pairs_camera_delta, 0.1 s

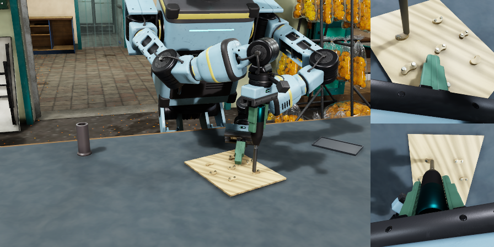R 202 7 1080, -1 94 34, -72 23 -66, 35. L 164 112 1188, -22 79 -57, -96 -9 26, 0. Base. Camera 513, 0 -95 -32

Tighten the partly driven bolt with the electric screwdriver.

R: position x=+0 y=+5 z=+2 rotation rx=+0.0 ry=+0.1 rz=+0.0 grip=-10 | L: position x=+1 y=+5 z=+2 rotation rx=+0.8 ry=+0.0 rz=-0.2 | base forward=+0 left=+0 turn_left=+0.0
